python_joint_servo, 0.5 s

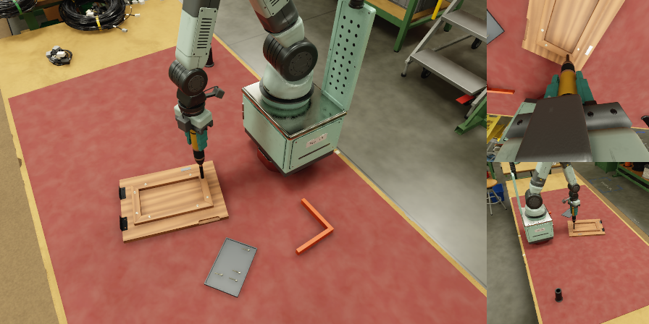R joints 6 20 6 141 -6 18 -16, 304 -31 952, 2 0 -100, 36 -93 0, 32. Camera 552 655 1690, -33 -57 -76, -86 51 -1
arm.servo_j([0.105, 0.354, 0.109, 2.461, -0.102, 0.320, -0.271])
arm.gripper.move(0.032)

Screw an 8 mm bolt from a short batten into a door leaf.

arm.servo_j([0.105, 0.350, 0.109, 2.461, -0.102, 0.323, -0.270])
arm.gripper.move(0.000)
